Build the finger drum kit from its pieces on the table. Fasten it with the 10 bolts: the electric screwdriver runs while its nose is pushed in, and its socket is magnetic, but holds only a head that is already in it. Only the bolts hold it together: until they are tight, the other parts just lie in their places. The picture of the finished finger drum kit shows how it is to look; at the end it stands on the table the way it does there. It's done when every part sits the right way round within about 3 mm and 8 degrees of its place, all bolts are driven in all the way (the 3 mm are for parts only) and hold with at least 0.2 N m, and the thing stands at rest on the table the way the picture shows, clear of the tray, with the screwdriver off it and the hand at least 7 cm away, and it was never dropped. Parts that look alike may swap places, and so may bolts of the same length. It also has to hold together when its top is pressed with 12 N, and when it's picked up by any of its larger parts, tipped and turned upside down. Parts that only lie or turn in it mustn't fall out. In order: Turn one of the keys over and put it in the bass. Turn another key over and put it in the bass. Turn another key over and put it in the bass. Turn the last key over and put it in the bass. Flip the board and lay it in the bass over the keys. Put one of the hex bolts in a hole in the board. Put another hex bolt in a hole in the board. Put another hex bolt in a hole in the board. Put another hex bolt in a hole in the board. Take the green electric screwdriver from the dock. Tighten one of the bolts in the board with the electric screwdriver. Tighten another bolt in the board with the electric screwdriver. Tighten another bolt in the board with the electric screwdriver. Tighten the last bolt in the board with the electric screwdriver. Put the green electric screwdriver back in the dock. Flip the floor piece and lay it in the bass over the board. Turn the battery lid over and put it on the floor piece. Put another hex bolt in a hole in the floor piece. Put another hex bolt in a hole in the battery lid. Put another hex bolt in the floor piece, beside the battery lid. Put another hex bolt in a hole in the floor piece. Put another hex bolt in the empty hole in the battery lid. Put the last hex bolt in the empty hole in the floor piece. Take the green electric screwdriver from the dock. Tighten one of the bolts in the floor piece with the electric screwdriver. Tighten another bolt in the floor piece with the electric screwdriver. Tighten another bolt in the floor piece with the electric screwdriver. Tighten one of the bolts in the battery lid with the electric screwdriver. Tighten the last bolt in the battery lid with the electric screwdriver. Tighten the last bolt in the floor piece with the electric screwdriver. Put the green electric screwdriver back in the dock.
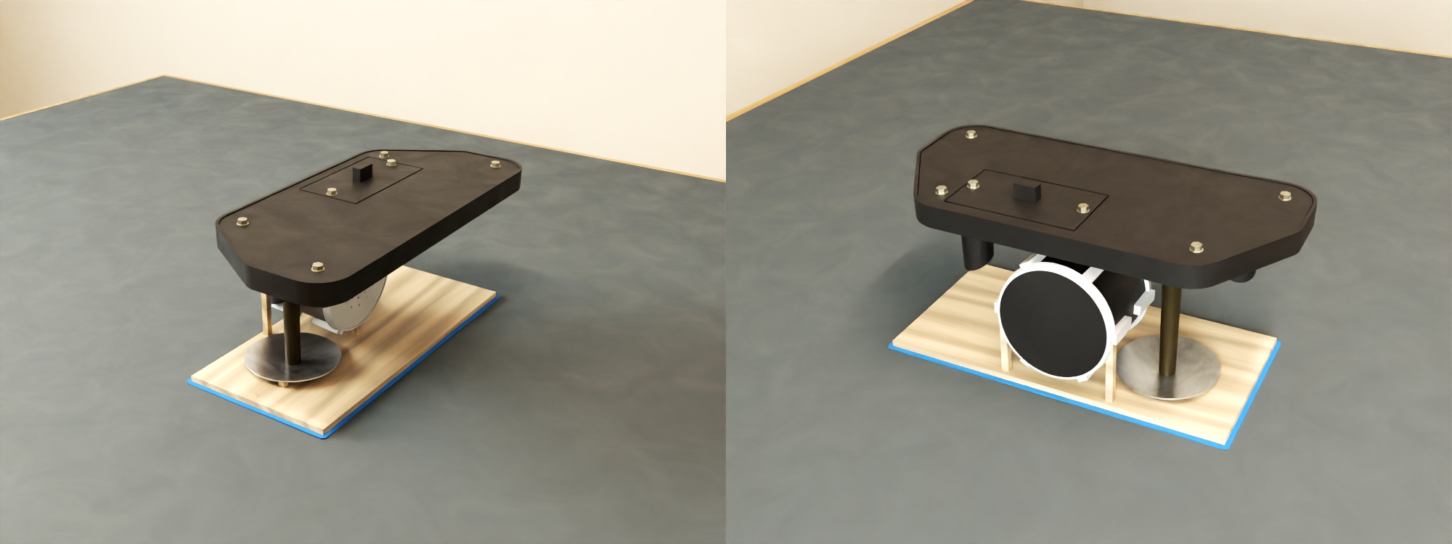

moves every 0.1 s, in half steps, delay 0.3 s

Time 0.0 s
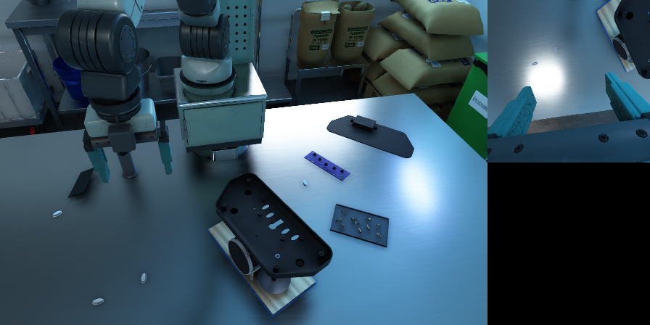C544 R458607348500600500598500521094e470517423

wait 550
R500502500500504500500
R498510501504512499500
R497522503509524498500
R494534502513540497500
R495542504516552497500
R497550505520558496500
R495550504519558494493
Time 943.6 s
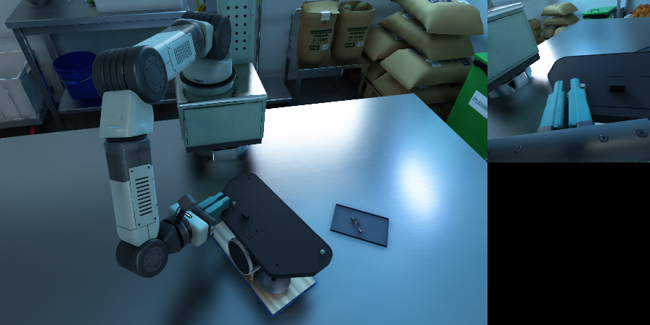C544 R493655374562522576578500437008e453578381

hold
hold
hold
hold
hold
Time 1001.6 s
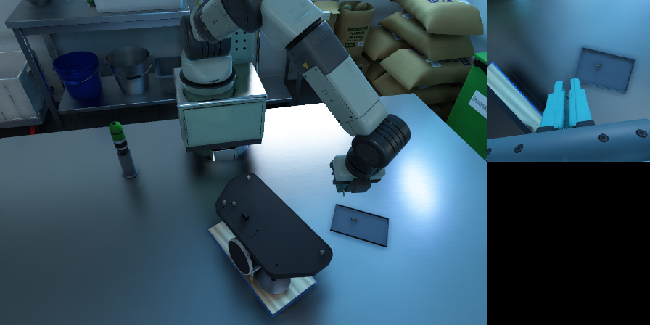C544 R560646379501591541600497503008e508547397

R414490476543544489500
R414504473542544485500e396546465
R417516473541544481500
R414524470540546476500
R420530471536544475500
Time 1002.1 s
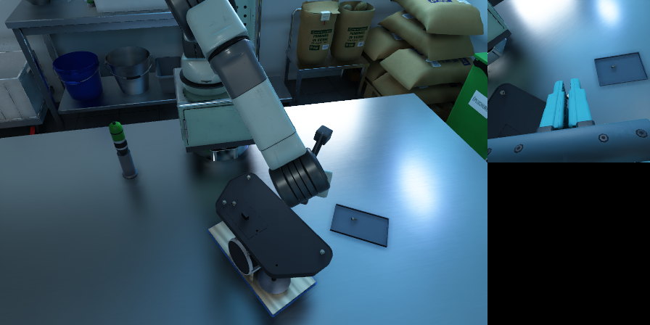C544 R540637374525571565594498466008e485549390

R420536471533542474500
R426536471529540475500
R438534474524534479500
R463528484515520487500
R485520495508508494500
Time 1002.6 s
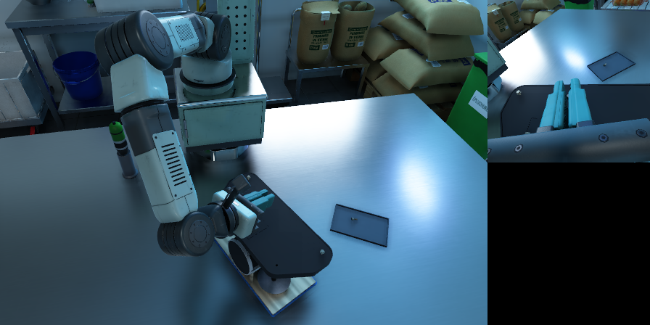C544 R516644365568534565570498428008e457567383

R496510498
hold
hold
hold
hold
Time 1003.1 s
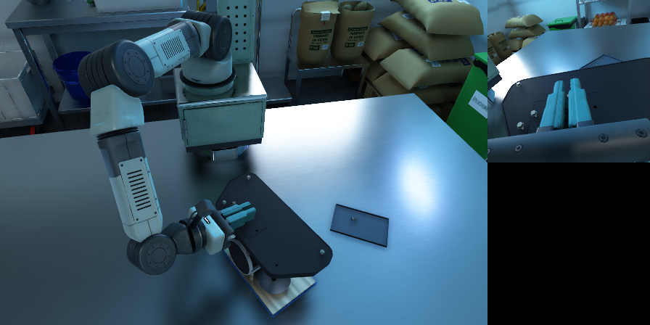C544 R508649362579521558559501419008e446579383

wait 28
R502500499
R505500490
R510502484500502500500
R517506477
R521508475
R514510480
R508510488
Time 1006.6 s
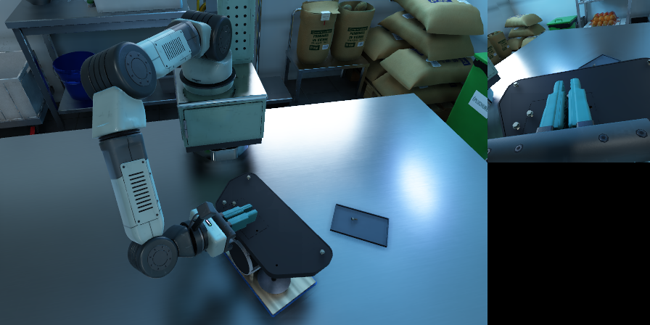C544 R510650360579521558559500419008e447580383

R503508495
hold
hold
hold
hold
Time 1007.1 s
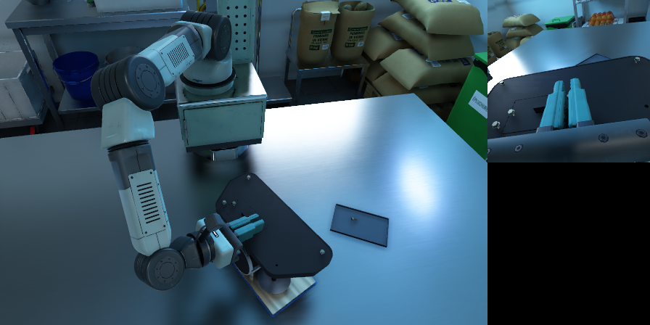C544 R513652356579521558559501419008e451584381

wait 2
R502502499
R502504499
R500504500
hold
R500504500
hold
R502504499
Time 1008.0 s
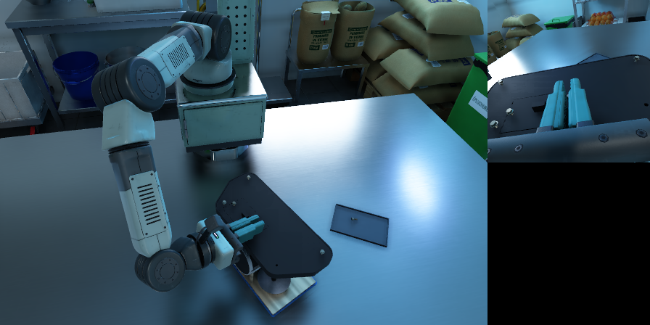C544 R513653356579521557559501419008e451585381

R502504499
R500504500
R500504500
R500504500
R500504500
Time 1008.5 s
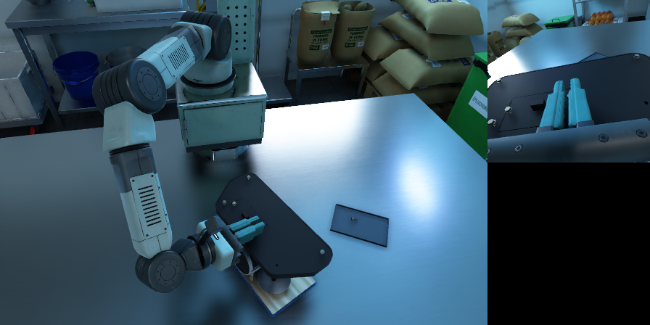C544 R513653356579521557559501419008e451586380

R498504501
R498504501
R500504500
hold
R500502500
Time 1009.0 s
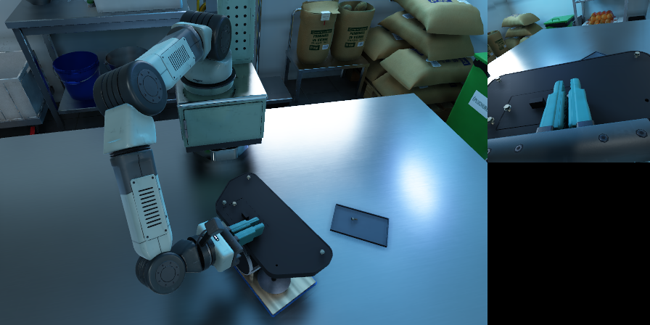C544 R513655356579521557559500419008e451587380

hold
hold
R500500500
hold
hold
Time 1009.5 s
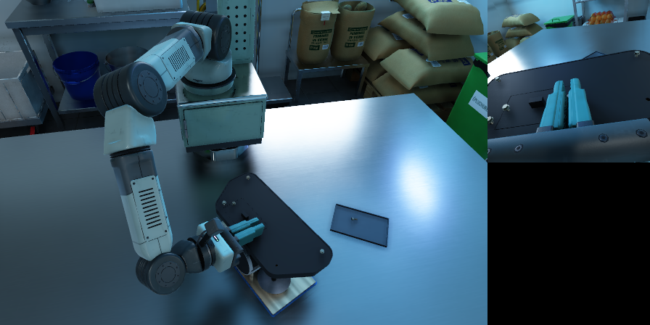C544 R513655356579521558559500419008e451587380

hold
hold
hold
hold
hold
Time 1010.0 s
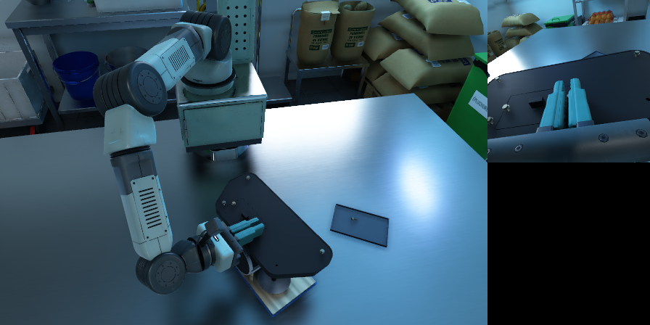C544 R513655356579521557559501419008e451587380

hold
hold
hold
hold
hold
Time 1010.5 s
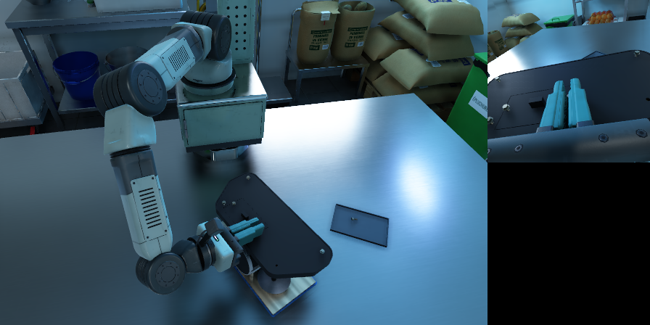C544 R513655356579521557559501419008e451587380

hold
hold
hold
hold
hold
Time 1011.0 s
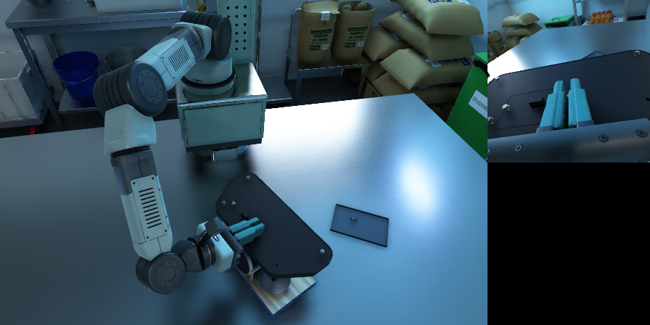C544 R513655356579521557559501419008e451587380

hold
hold
hold
hold
hold
hold
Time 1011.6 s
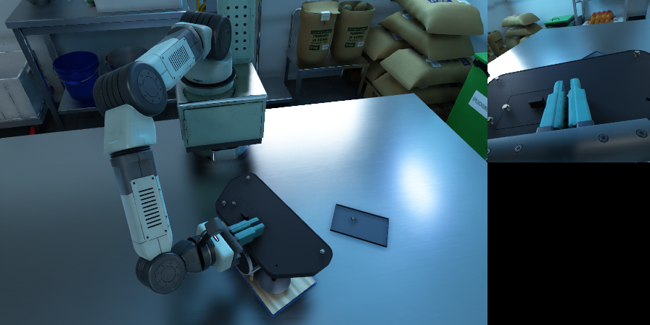C544 R513655356579521557559501419008e451587380

hold
hold
hold
hold
hold
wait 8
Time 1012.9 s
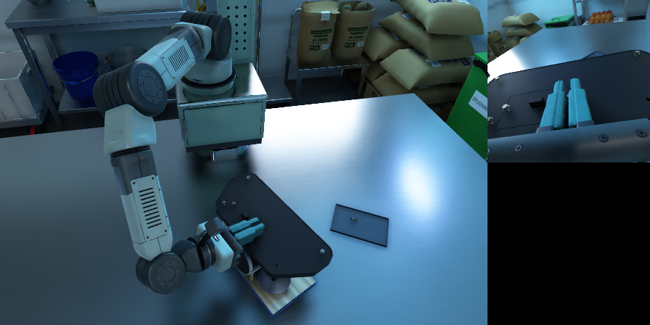C544 R513655356579521557559501419008e451587380

hold
hold
hold
hold
hold
R500500500500500500514
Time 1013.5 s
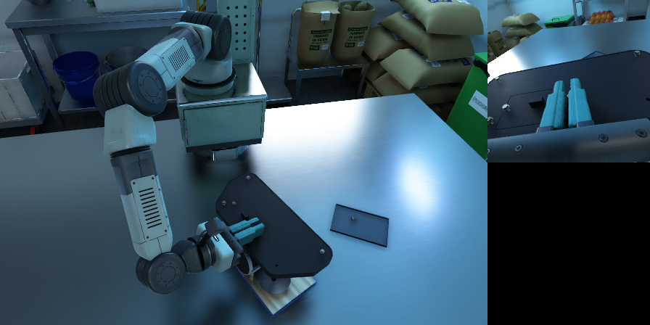C544 R513655356579521557559501419008e451587380

R500500500500500500505
hold
hold
hold
hold
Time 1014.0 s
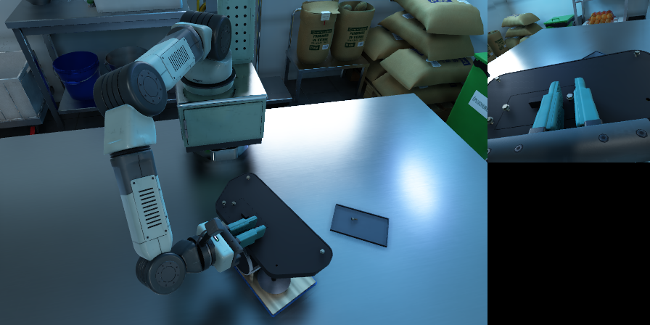C544 R513655356579521557559501419022e451587380

hold
R500490500
R501478502
R513470512491484505500
R529470525482464510505
R540472532475450514500
R540474532475446514500
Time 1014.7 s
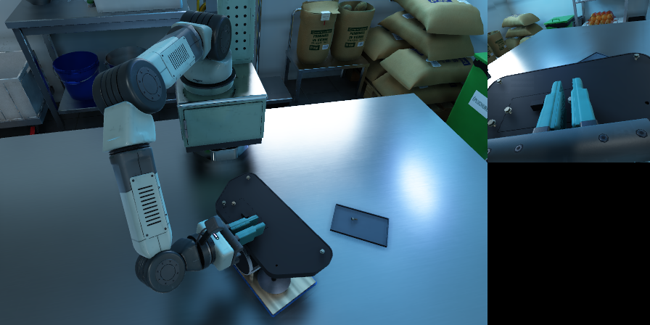C544 R513653356579521557559501419013e451585381

R542474530473446515500
R540476529473446515500
R540478529472444511500
R542480528471444509500
R542486528471444506500
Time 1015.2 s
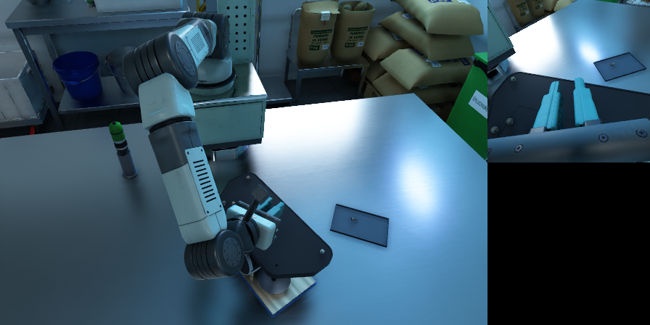C544 R523645364546543578587495451018e470572379

R542492525470446502500
R546494524469444497500
R544496521471446496500
R547504521472446492500
R548510520472446489500e542474528
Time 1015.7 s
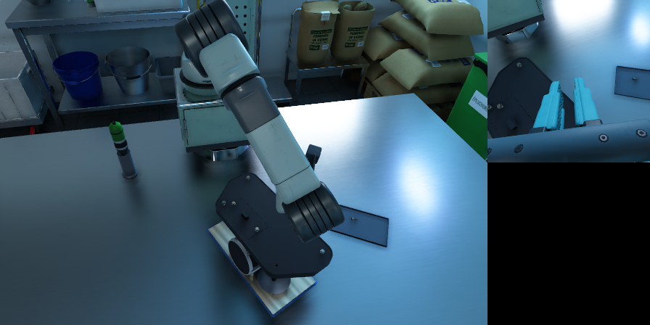C544 R534641371501567574600495503018e491561385

R552522521473446486500
R551534520476446484500
R554548520478444480500
R554556517479448478500
R557568520479446476500
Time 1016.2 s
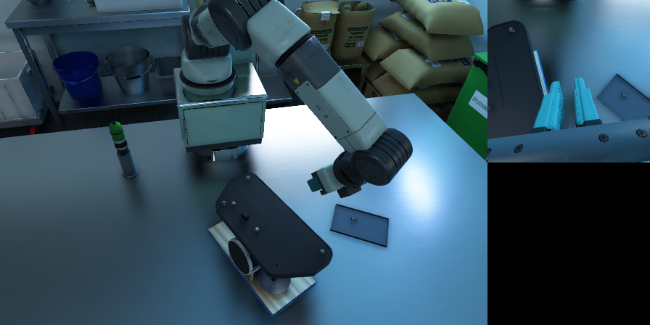C544 R547643377476585547585495553018e505552392

R555576519484446475500
R555584522485448473500
R553592523487450472500e527536495
R553590523488450473500
R551580520491454477500
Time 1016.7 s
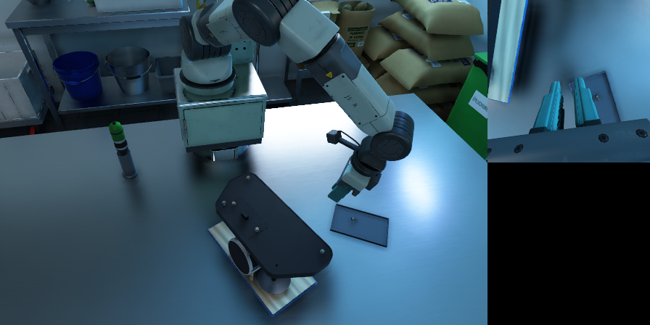C544 R562660382478596517545495589018e515553396

R541562515492464481500
R528542508494476487500
R515524505496488493500
hold
hold
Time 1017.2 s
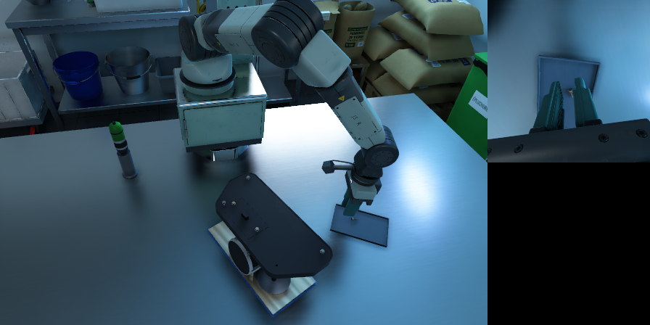C544 R576682388496600501502499600018e523563395

R499500498500500500500
hold
hold
hold
hold
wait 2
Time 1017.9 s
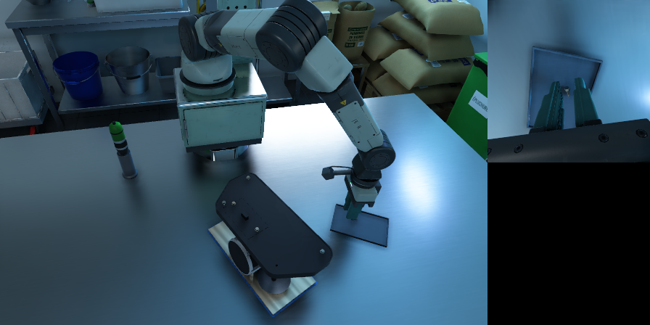C544 R578685388500600500496500600018e524565395

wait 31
R502508496
R504520492
R503524495
R503522497
R502518499
R500514500
R500508500
hold
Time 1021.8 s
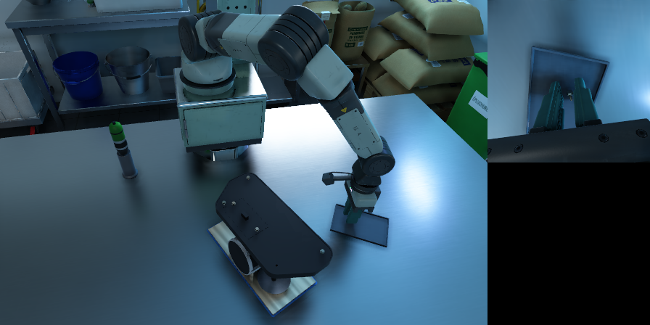C544 R578689387499600500496500600018e525569395

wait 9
R499502498
R497500500500498500482
hold
R499500498500500500500
hold
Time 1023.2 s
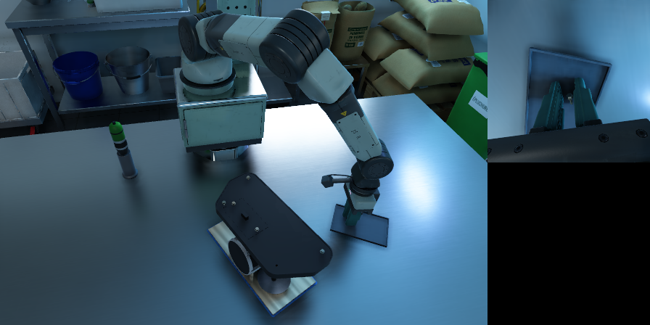C544 R578691387500600500496500600018e526570395

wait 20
R500498500
R500486500
R499470498500502500500
R485448492504516507500e476470497
R470428483507532515500
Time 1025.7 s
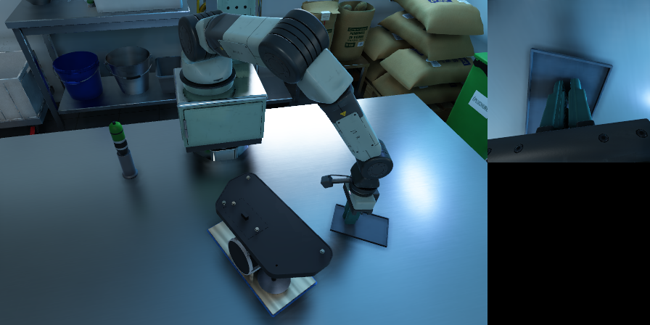C544 R578691387500600500496500600008e526570394

R459418480510542521500
R456414479511548522500
R452410475512550524500
R455414475512550524500
R454416474512552524500
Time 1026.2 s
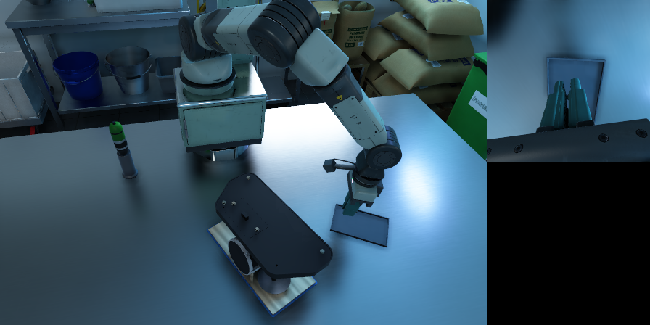C544 R572676384491600505516497599008e520561395

R455420475515552524500
R454424474518554521500e471496488
R457436474520554520500
R457448474521554519500
R457458477523554515500
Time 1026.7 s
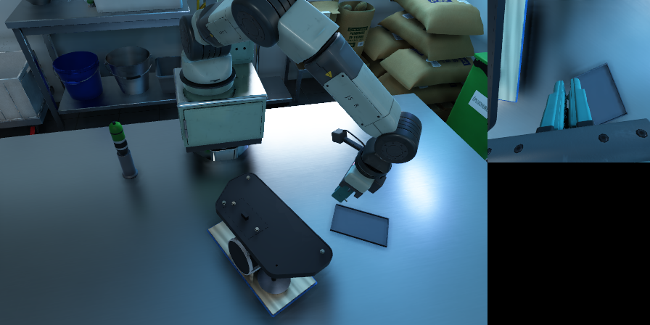C544 R561654378478595521557495582008e513553395

R458470475525552511500
R460480474525552511500
R462488474528554508500
R464496473528554505500
R465500472527552501500
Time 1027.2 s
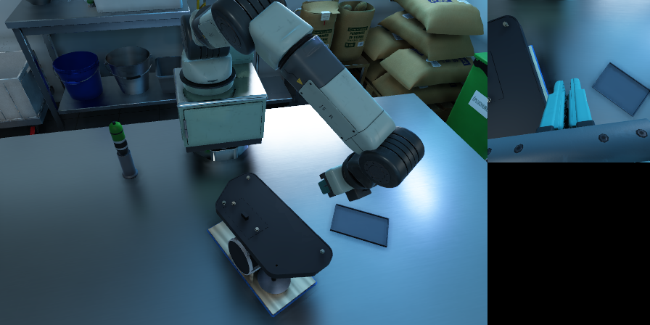C544 R548638370483583553592494539008e504555390

R468502472526552499500
R467506470526554496500
R467508470526554494500
R468512469523554491500e420532484
R470516468524552488500
